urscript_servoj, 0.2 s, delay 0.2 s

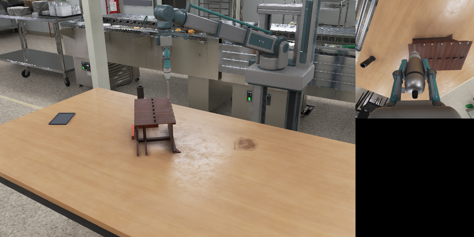R joints 18 109 198 198 1 -110 34, 821 -241 333, -1 2 -100, 78 63 0, 34. Torso joints 555. Base. Camera 2148 689 763, -76 -51 -40, -54 84 -3
servoj([0.3070, 1.8989, 0.198, 0.198, 0.0174, -1.9148, 0.5910])
rq_move(164)
set_torso([0.555])
set_base([0.000, 0.000, 0.0000])

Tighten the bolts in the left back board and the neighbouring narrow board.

servoj([0.3064, 1.8928, 0.197, 0.197, 0.0173, -1.9083, 0.5916])
rq_move(255)
